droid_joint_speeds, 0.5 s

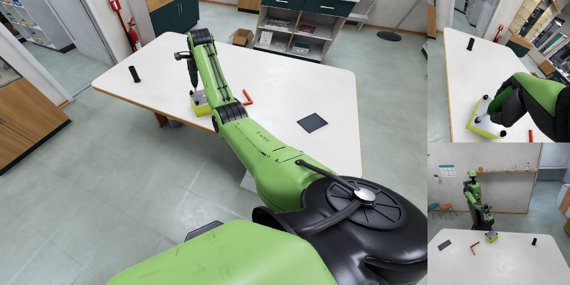R joints 61 3 56 -81 3, 751 -187 1003, -1 1 -100, 100 -8 -1, 28, tips 15 24 124, 23 68 125, 7 68 126, -10 43 55. Torso joints 692. Base. Head -22 56. Camera 116 -27 1435, 52 -21 -83, -38 -93 0

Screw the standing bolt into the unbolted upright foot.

[-0.02, 0.00, -0.03, 0.05, 0.00, 0.86, 0.000, 0.000, 0.000, 0.000, 0.000, 0.000, 0.000, 0.000, 0.000, 0.000, 0.000, 0.000, 0.000, 0.000, 0.000, 0.000, 0.00, 0.00]
